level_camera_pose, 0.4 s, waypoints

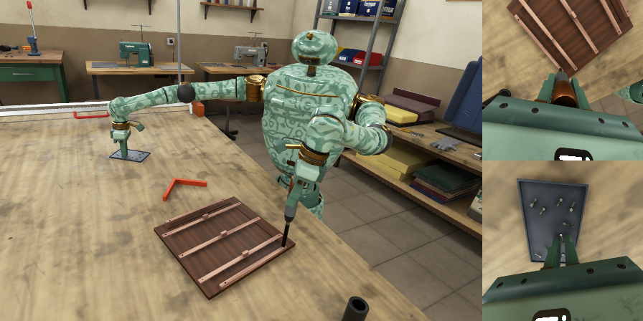R -470 582 1139, 0 100 0, 13 0 -99, 10. L 164 408 615, -21 98 4, 23 1 97, 30. Base. Camera 598, 4 45 89, 100 -8 0
R382646535500600500513500401010 L541602404479598504523501597030 B500500500

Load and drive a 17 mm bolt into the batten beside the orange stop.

L540602403480598505523500597000
